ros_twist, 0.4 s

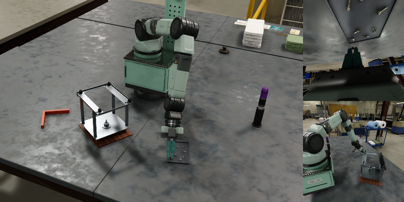R 522 312 42, 59 20 -78, -29 96 2, 6. Camera 1627 649 1026, -79 -31 -53, -39 92 4

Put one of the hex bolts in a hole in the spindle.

twist: {linear: {x: -0.032, y: -0.133, z: 0.138}, angular: {x: 0.38, y: 0.39, z: -0.69}}
gripper: {position: 0.006}
